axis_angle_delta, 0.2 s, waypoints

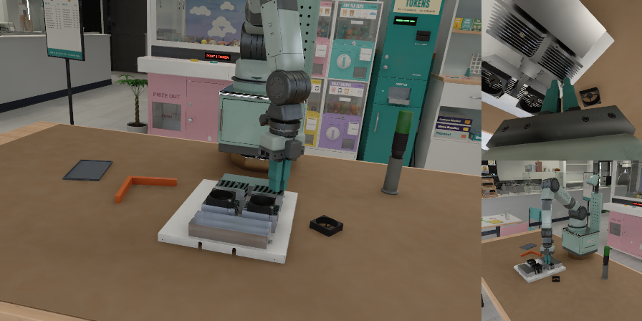R 377 93 86, 0 0 -100, -73 68 0, 11. Camera 1210 152 428, -93 -17 -33, -20 98 7

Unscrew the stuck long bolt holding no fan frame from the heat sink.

position: 0.0 -0.1 -0.1; rotation: 0.00 0.00 -1.00 25.6
